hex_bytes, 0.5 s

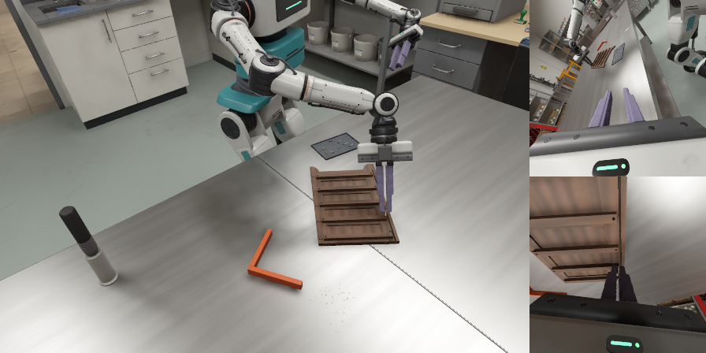R 259 660 643, 0 84 -55, 97 -12 -19, 6. L 470 579 1332, -42 41 -81, -53 61 59, 27. Base. Camera 703, -5 64 77, 100 8 0

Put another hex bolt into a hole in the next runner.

81480982B800800800FFF800800800800800800CA1800800800
